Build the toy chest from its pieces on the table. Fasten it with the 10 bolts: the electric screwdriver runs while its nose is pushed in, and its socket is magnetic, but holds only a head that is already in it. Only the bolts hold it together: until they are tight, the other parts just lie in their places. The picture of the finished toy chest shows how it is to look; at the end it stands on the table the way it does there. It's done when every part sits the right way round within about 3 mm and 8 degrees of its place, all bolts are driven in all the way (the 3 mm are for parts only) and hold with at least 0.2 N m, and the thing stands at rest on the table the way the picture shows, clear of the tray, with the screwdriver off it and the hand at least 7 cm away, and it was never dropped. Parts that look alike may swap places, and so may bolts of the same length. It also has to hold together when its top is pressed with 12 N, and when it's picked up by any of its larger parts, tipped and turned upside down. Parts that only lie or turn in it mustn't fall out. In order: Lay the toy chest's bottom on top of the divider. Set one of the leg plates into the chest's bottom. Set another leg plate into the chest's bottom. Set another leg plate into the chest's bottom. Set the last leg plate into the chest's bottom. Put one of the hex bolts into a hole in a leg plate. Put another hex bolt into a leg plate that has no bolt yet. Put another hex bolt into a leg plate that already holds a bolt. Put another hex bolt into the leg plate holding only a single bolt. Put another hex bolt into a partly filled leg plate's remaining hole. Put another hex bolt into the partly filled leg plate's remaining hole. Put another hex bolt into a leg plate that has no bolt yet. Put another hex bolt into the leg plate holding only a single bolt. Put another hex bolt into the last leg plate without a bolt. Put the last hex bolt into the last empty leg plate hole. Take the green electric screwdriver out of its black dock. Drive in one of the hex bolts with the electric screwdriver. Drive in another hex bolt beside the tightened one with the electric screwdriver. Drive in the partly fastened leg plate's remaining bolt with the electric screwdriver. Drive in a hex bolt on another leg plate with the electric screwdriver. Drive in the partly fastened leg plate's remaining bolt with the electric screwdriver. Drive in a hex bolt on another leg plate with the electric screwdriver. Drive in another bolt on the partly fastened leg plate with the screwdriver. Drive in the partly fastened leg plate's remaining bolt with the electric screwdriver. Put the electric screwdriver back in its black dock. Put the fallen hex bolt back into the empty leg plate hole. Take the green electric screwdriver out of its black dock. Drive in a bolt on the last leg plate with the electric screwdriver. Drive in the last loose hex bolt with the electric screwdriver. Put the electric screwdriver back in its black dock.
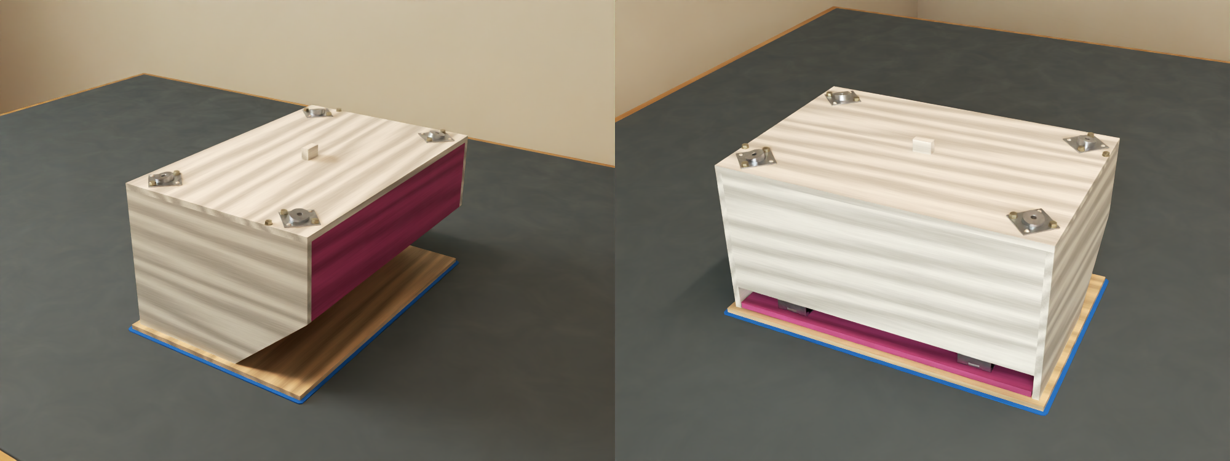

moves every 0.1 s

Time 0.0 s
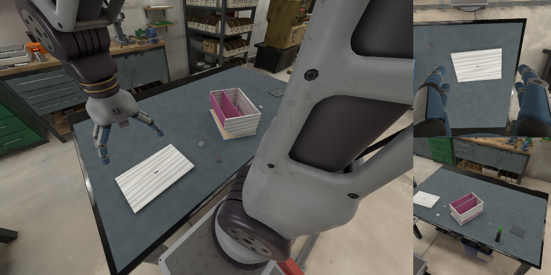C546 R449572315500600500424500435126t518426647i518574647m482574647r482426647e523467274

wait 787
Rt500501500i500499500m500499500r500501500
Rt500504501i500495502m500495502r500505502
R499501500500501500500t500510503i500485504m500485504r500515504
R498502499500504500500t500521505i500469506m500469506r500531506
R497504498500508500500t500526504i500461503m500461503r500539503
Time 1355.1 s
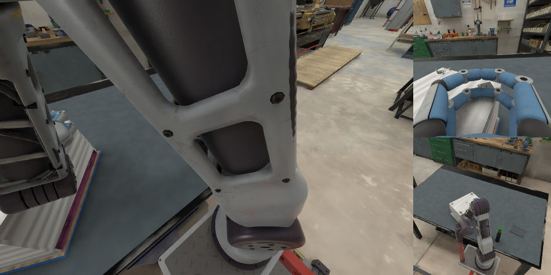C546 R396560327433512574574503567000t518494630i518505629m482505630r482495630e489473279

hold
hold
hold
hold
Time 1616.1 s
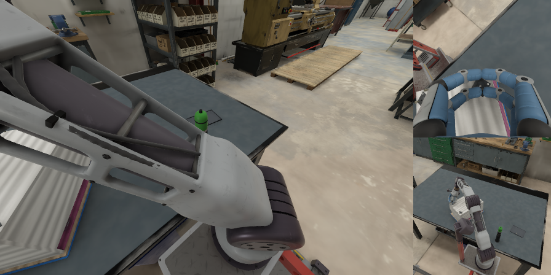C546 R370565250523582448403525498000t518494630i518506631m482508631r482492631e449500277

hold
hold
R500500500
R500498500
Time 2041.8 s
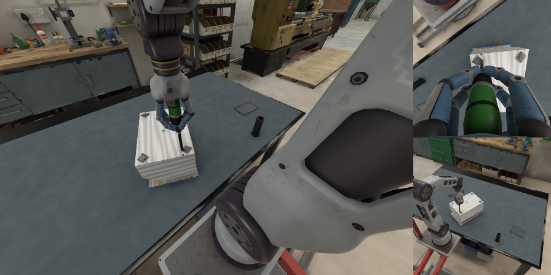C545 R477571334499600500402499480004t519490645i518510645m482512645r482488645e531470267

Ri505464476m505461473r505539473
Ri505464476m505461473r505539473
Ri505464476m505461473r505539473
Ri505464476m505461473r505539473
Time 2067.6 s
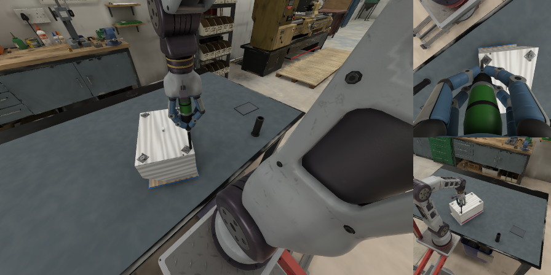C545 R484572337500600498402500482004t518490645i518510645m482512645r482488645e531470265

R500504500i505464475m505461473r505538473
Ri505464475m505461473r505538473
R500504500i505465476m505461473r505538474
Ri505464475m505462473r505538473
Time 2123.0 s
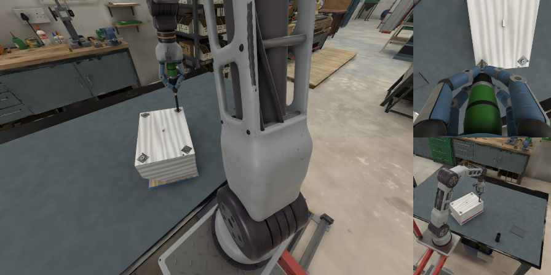C546 R465569393498600499402498481004t519490645i518510645m482512645r482489645e506478313

R500503499i505464475m505462474r505538474
Ri505464475m505462474r505538474
R500502500i505464475m505462474r505538474
Ri505464475m505462474r505538474
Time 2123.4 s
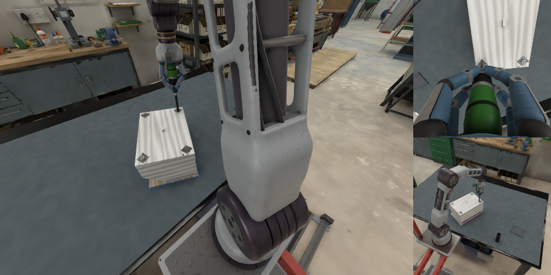C546 R465569393498600499402498481004t519490645i518510645m482512645r482488645e506478313

Ri505464475m505462474r505538474
R500503500i505464475m505462474r505538474
Ri505464475m505462474r505538474
Ri505464475m505462474r505538474
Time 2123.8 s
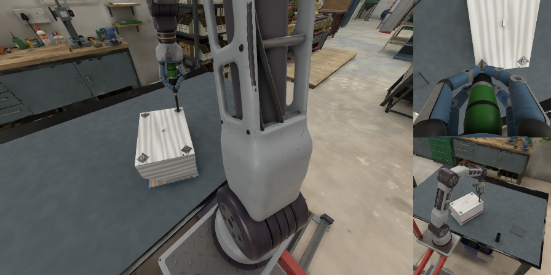C546 R465569393498600499402498481004t519490645i518510645m482512645r482488645e506478313

Ri505464475m505462474r505538474
Ri505464475m505462474r505538474
Ri505464475m505462474r505538474
Ri505464475m505462474r505538474
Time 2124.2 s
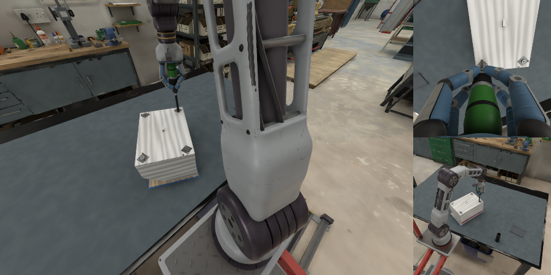C546 R465569393498600499402498481004t519490645i518510645m482512645r482488645e506478313

Ri505464475m505462474r505538474
Ri505464475m505462474r505538474
Ri505464475m505462474r505538474
Ri505464475m505462474r505538474
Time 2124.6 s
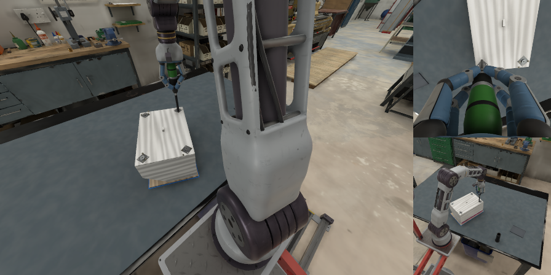C546 R465569393498600499402498481004t519490645i518510645m482512645r482488645e506478313

Ri505464475m505462474r505538474
Ri505464475m505462474r505538474
Ri505464475m505462474r505538474
Ri505464475m505462474r505538474
Ri505464475m505462474r505538474
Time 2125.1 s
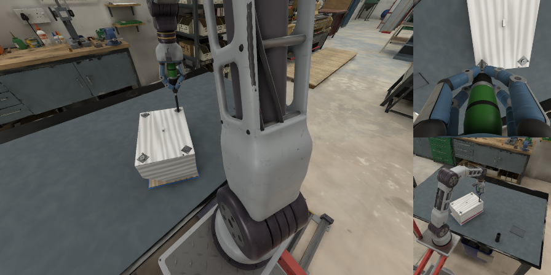C546 R465569393498600499402498481004t519490645i518510645m482512645r482488645e506478313

Ri505464475m505462474r505538474
Ri505464475m505462474r505538474
Ri505464475m505462474r505538474
Ri505464475m505462474r505538474
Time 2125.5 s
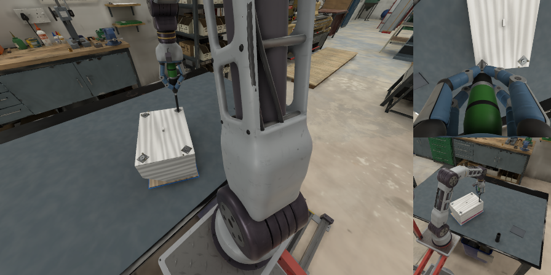C546 R465569393498600499402498481004t519490645i518510645m482512645r482488645e506478313

Ri505464475m505462474r505538474
Ri505464475m505462474r505538474
Ri505464475m505462474r505538474
Ri505464475m505462474r505538474
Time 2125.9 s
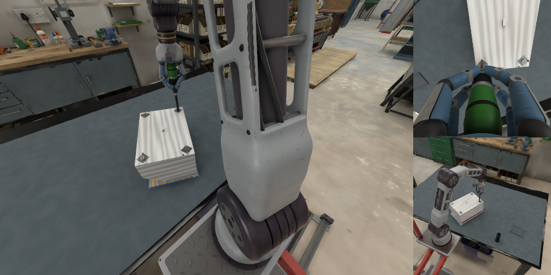C546 R465569393498600500402498481004t519490645i518510645m482512645r482488645e506478313

Ri505464475m505462474r505538474
Ri505464475m505462474r505538474
Ri505464475m505462474r505538474
Ri505464475m505462474r505538474
Ri505464475m505462474r505538474
Ri505464475m505462474r505538474
Ri505464475m505462474r505538474
Ri505464475m505462474r505538474
Ri505464475m505462474r505538474
Ri505464475m505462474r505538474
Ri505464475m505462474r505538474
Ri505464475m505462474r505538474
Ri505464475m505462474r505538474
Ri505464475m505462474r505538474
Ri505464475m505462474r505538474
Ri505464475m505462474r505538474
Ri505464475m505462474r505538474
Ri505464475m505462474r505538474
Ri505464475m505462474r505538474
Ri505464475m505462474r505538474
Ri505464475m505462474r505538474
Ri505464475m505462474r505538474
Ri505464475m505462474r505538474
Ri505464475m505462474r505538474
Ri505464475m505462474r505538474
Ri505464475m505462474r505538474
Ri505464475m505462474r505538474
Ri505464475m505462474r505538474
Ri505464475m505462474r505538474
Ri505464475m505462474r505538474
Ri505464475m505462474r505538474
Ri505464475m505462474r505538474
Ri505464475m505462474r505538474
Ri505464475m505462474r505538474
Ri505464475m505462474r505538474
Ri505464475m505462474r505538474
R500501499i505464475m505462474r505538474
Ri505464475m505462474r505538474
R500501499i505464475m505462474r505538474
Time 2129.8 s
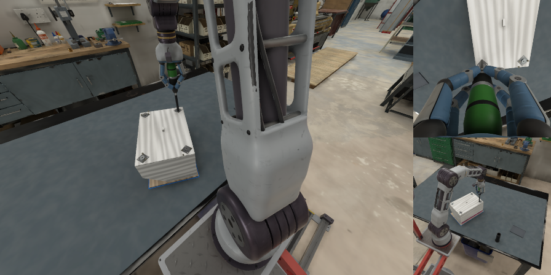C546 R465569393498600500402498481004t519490645i518510645m482512645r482488645e506478313

R500501500i505464475m505462474r505538474
Ri505464475m505462474r505538474
Ri505464475m505462474r505538474
R501500501i505464475m505462474r505538474
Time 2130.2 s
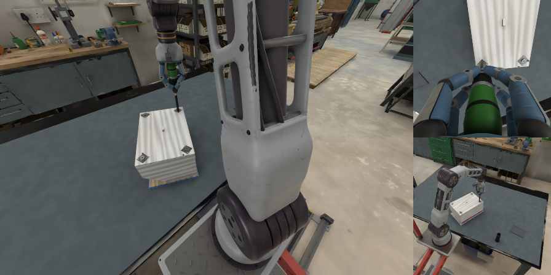C546 R465569393498600500402498481004t519490645i518510645m482512645r482488645e506478313

Ri505464475m505462474r505538474
R500500501i505464475m505462474r505538474
Ri505464475m505462474r505538474
Ri505464475m505462474r505538474
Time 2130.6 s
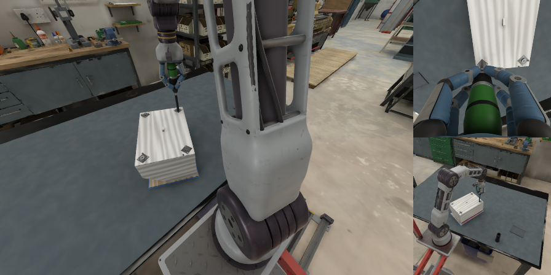C546 R465569394498600499402498481004t519490645i518510645m482512645r482488645e506478313

Ri505464475m505462474r505538474
Ri505464475m505462474r505538474
Ri505464475m505462474r505538474
Ri505464475m505462474r505538474
Ri505464475m505462474r505538474
Ri505464475m505462474r505538474
Ri505464475m505462474r505538474
Ri505464475m505462474r505538474
Ri505464475m505462474r505538474
Ri505464475m505462474r505538474
Ri505464475m505462474r505538474
Ri505464475m505462474r505538474
Ri505464475m505462474r505538474
Ri505464475m505462474r505538474
Ri505464475m505462474r505538474
Ri505464475m505462474r505538474
Ri505464475m505462474r505538474
Ri505464475m505462474r505538474
Ri505464475m505462474r505538474
Ri505464475m505462474r505538474
Ri505464475m505462474r505538474
Ri505464475m505462474r505538474
Ri505464475m505462474r505538474
Ri505464475m505462474r505538474
Ri505464475m505462474r505538474
Ri505464475m505462474r505538474
Ri505464475m505462474r505538474
Ri505464475m505462474r505538474
Ri505464475m505462474r505538474
Ri505464475m505462474r505538474
Ri505464475m505462474r505538474
Ri505464475m505462474r505538474
Ri505464475m505462474r505538474
Ri505464475m505462474r505538474
Ri505464475m505462474r505538474
Ri505464475m505462474r505538474
Ri505464475m505462474r505538474
Ri505464475m505462474r505538474
Ri505464475m505462474r505538474
Ri505464475m505462474r505538474
Ri505464475m505462474r505538474
Ri505464475m505462474r505538474
Ri505464475m505462474r505538474
Ri505464475m505462474r505538474
Ri505464475m505462474r505538474
R500502500i505464475m505462474r505538474
R500503500i505464475m505462474r505538474
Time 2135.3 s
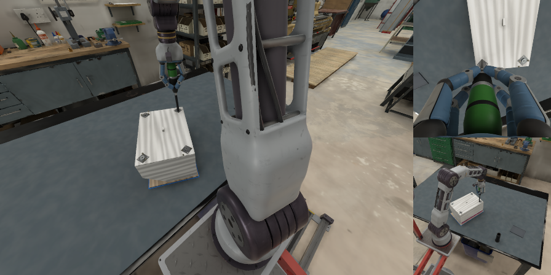C546 R465569394498600499402498481004t519490645i518510645m482512645r482488645e506478313

R500504500i505464475m505462474r505538474
R500504500i505464475m505462474r505538474
R500504500i505464475m505462474r505538474
Ri505464475m505462474r505538474
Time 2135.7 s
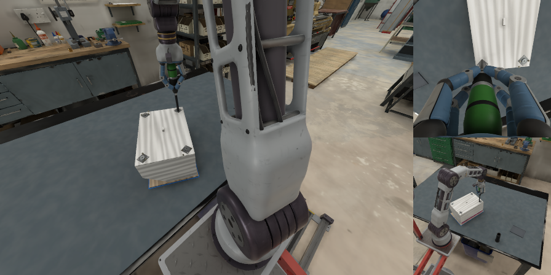C546 R465570394498600499402498481004t519490645i518510645m482512645r482488645e506478314

R500504500i505464475m505462474r505538474
Ri505464475m505462474r505538474
R500505500i505464475m505462474r505538474
Ri505464475m505462474r505538474
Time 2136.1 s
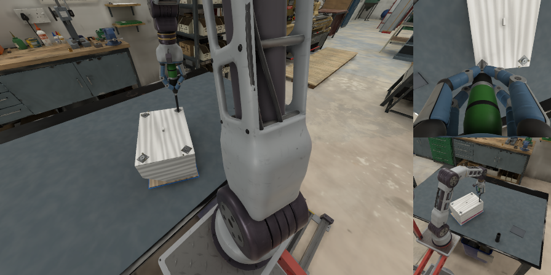C545 R465570394498600499402498481004t519490645i518510645m482512645r482488645e506478314

Ri505464475m505462474r505538474
Ri505464475m505462474r505538474
R500504500i505464475m505462474r505538474
R500505500i505464475m505462474r505538474
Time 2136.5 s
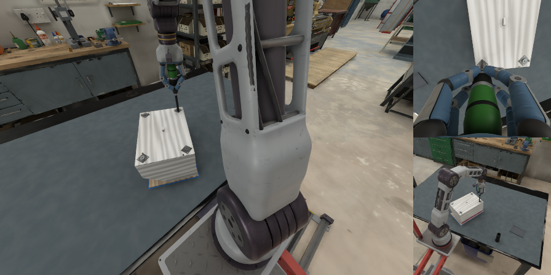C545 R465570394498600499402498481004t519490645i518510645m482512645r482488645e506478314

Ri505464475m505462474r505538474
Ri505464475m505462474r505538474
Ri505464475m505462474r505538474
Ri505464475m505462474r505538474
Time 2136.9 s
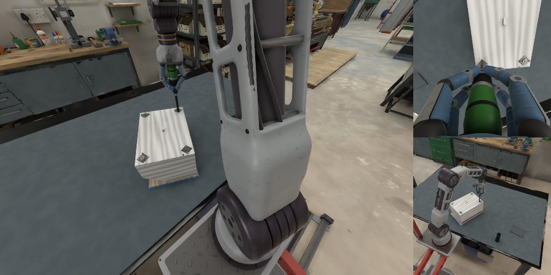C545 R465571394498600499402498481004t519490645i518510645m482512645r482489645e506478314

R500505500i505464475m505462474r505538474
Ri505464475m505462474r505538474
Ri505464475m505462474r505538474
Ri505464475m505462474r505538474
